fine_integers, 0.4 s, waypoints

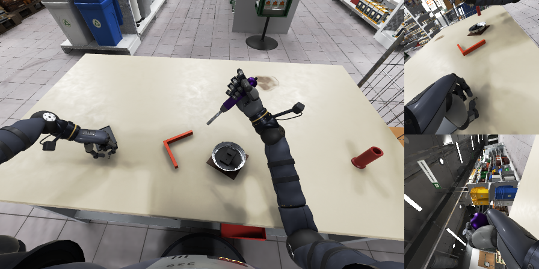R 553 -54 1076, -8 70 71, 99 15 -5, 0, tips 34 59 106, 20 36 72, 5 35 71, -9 32 64, -22 31 61. L 442 404 767, -20 -10 -97, -45 89 1, 2, tips 18 -34 107, 18 -60 108, 6 -43 74, -10 -40 66, -21 -39 60. Base. Camera 125 5 1359, 60 4 -80, 7 -100 0
55331,-5402,107631,-5824,-6089,-13212,0,3392,5908,10623,1982,3601,7245,526,3508,7127,-905,3203,6437,-2172,3092,6100,44157,40427,76739,6723,-28416,683,206,1790,-3429,10673,1823,-5961,10817,637,-4310,7417,-985,-3984,6597,-2108,-3894,5978,0,0,0

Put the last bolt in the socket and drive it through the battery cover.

55271,-5376,107729,-5834,-6106,-13207,0,3392,7409,9622,2099,4400,5146,552,4307,5126,-1008,4083,5310,-2244,4160,4974,43861,39920,75786,5606,-28645,542,212,1787,-3436,10673,1819,-5932,10812,634,-4321,7439,-988,-3983,6511,-2092,-3933,5961,-2,0,-1
